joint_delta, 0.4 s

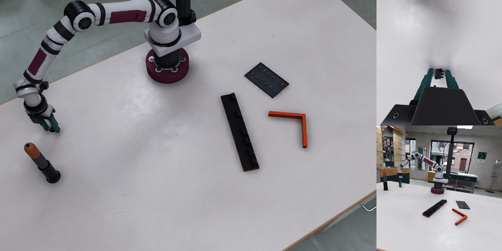R joints 85 59 73 -15 56 -59, 43 -501 13, 0 0 -100, -66 -75 0, 32. Camera 888 -409 1184, -44 25 -86, 50 86 -1

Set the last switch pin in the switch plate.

R500500500500500500493
